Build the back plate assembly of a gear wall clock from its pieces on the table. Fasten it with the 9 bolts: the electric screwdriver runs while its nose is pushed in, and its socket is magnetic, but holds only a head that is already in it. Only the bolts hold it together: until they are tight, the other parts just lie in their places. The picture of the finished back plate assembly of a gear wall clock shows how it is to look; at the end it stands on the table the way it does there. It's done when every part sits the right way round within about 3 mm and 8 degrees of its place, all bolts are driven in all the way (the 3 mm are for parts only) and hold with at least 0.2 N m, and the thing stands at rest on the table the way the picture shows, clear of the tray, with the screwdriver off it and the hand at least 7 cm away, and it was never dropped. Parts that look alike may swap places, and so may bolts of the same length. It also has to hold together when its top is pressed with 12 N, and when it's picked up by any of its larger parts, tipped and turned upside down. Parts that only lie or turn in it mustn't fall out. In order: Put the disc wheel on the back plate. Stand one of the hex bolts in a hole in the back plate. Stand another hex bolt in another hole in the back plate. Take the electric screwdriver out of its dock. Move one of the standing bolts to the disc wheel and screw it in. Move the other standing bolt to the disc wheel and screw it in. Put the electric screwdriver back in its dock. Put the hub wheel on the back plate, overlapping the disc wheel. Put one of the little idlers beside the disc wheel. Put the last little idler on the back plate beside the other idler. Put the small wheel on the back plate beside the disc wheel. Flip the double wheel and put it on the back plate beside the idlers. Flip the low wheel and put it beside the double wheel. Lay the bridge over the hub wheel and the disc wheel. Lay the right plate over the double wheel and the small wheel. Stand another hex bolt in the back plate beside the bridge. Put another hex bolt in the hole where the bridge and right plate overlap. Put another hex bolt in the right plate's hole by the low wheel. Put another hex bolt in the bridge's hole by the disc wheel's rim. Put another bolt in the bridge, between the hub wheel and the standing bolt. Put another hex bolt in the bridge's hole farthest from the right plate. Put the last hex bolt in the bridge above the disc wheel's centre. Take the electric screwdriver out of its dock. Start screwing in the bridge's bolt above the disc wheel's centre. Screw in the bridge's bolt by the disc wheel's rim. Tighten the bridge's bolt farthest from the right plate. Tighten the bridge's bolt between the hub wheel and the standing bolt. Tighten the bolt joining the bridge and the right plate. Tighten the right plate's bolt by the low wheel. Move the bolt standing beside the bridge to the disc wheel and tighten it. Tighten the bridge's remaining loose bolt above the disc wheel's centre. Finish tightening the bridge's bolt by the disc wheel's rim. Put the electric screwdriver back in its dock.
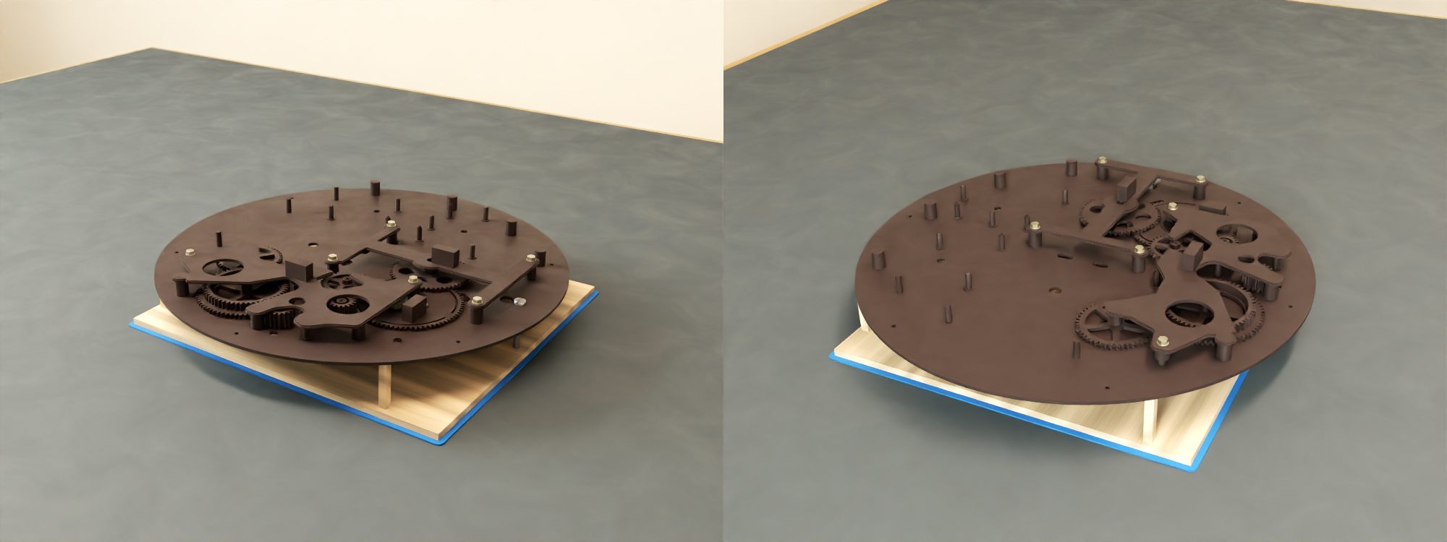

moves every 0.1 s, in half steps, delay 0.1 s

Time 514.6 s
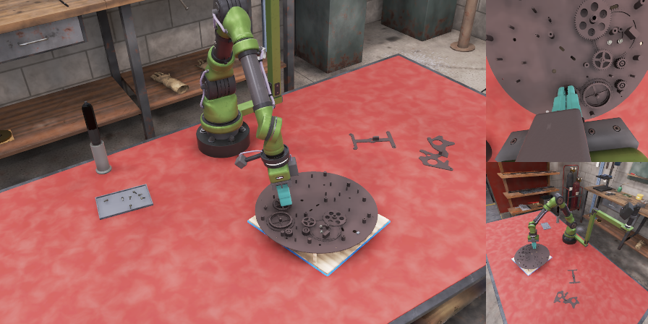C537 R515716496517599501509499400006e485608551

R498502504501490502500
R499502503501488502500
R498502501500488500500
R498502501500488500500
R498502501500490500500
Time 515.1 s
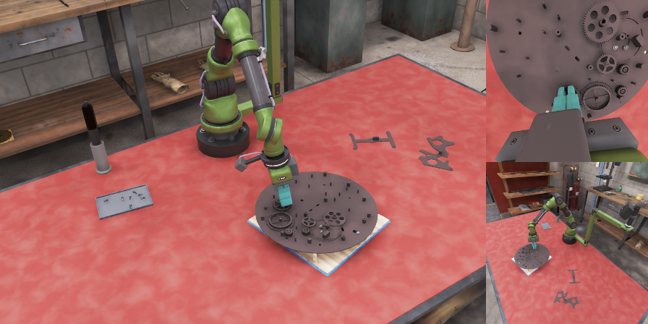C537 R515717497516599502521499402006e485609550

R498502501501490502500
R499500503501488502500
R499500503500488500500
R499502503502490499500
R499502503502492499500
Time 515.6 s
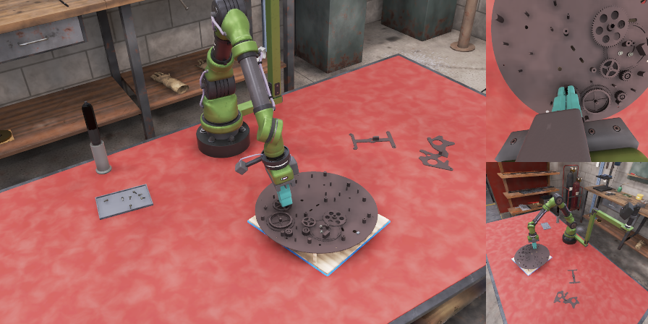C537 R515717497516599504530499405006e484609549

R499502503
hold
R499502503501500502500
hold
hold
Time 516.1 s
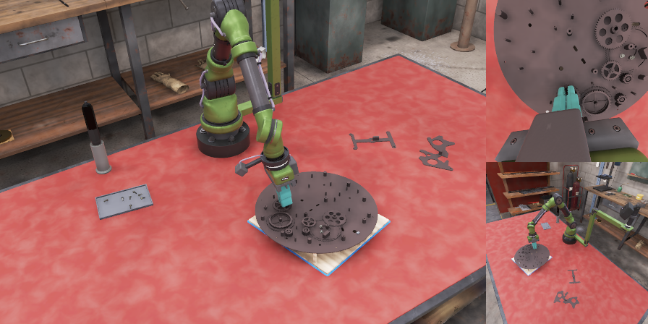C537 R515717497515599504533499406006e484609549

hold
hold
R499500503
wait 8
R499498503
R498494501
R498494501500502500500
R498496501500508500500
R500500500500512500500
R500502500501512502500
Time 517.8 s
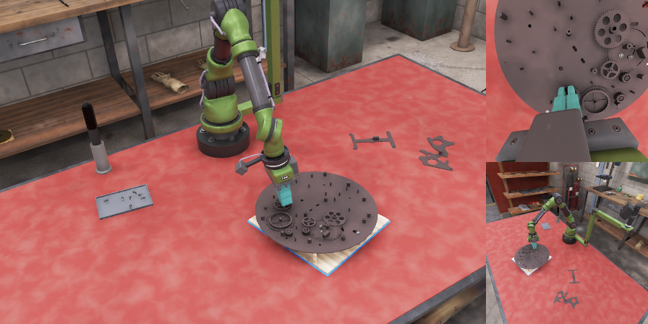C537 R515716497516599503530499404006e484609549

R500502500501512502500
R500502500502512499500
R500502500502512499500
R500502500500512500500
R500502500500512500500
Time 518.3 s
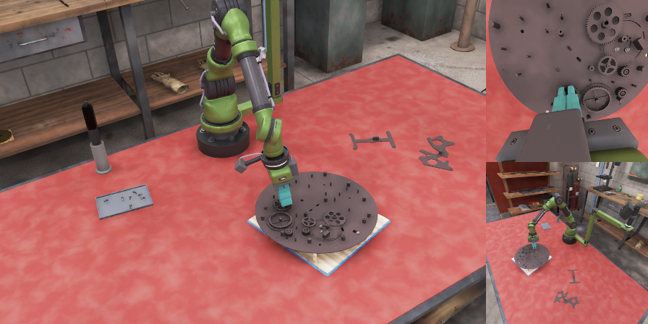C537 R515717497516599502519499402006e485609550

R500500500500510500500
R500500500500510500500
R500502500500512500500
R500502500501512502500
R500500500501512502500
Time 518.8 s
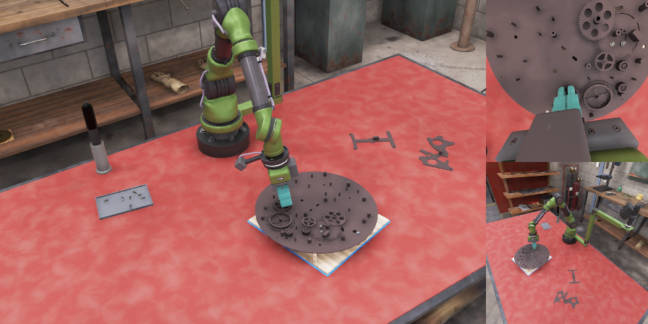C537 R515717496516599500508499400006e485609550

R500502500500512500500
R498502501500512500500
R498500501500508500500
hold
R498500501503502501500
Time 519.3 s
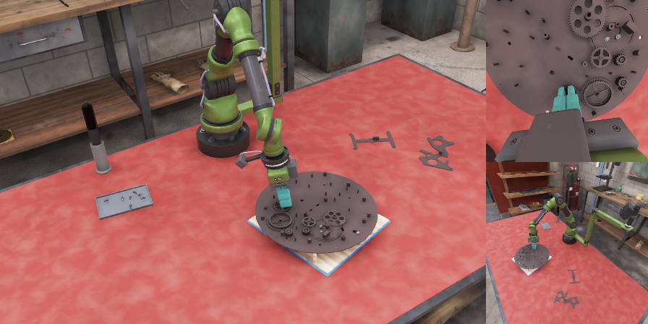C537 R515717496516599498499498400006e486608551

hold
hold
R499500503500500500500
hold
hold
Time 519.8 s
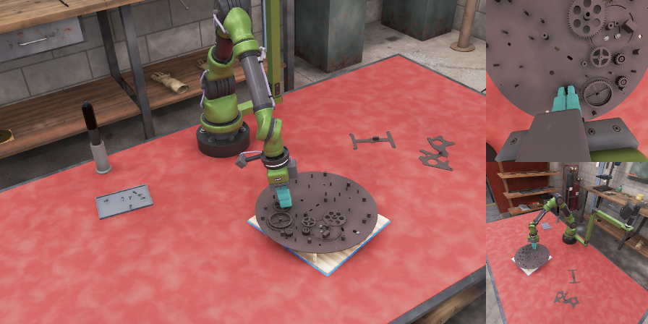C537 R515717496516599499498499400006e486609551

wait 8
R499496503
R499492503
R499494503501496502500
R499498506501492502500
R498500504502488499500
